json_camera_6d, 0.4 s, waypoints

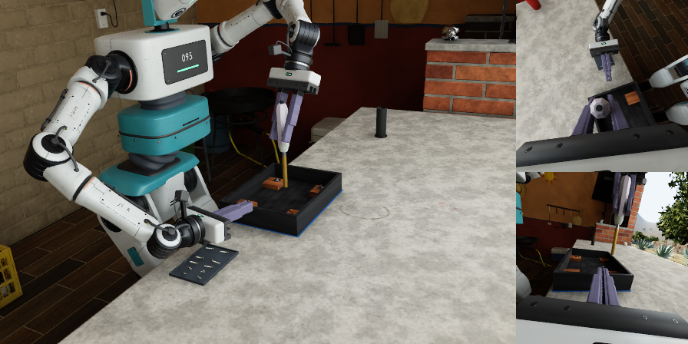R -30 88 1267, 67 -24 70, 74 21 -64, 2. L 56 -89 1259, -23 97 4, -75 -20 63, 28. Base. Camera 637, -5 -93 -38
{"right": {"position": [-0.030, 0.088, 1.267], "rotation": [-0.002, -0.949, -0.316, 0.743, 0.211, -0.635], "gripper": 0.002}, "left": {"position": [0.056, -0.089, 1.259], "rotation": [-0.625, -0.118, -0.772, -0.745, -0.204, 0.635], "gripper": 0.028}, "base": [0.000, 0.000, 0.000]}

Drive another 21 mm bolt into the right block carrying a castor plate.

{"right": {"position": [-0.030, 0.088, 1.267], "rotation": [-0.002, -0.949, -0.317, 0.743, 0.211, -0.635], "gripper": 0.000}, "left": {"position": [-0.008, -0.083, 1.216], "rotation": [-0.625, -0.119, -0.772, -0.745, -0.204, 0.635], "gripper": 0.000}, "base": [0.000, 0.000, 0.000]}
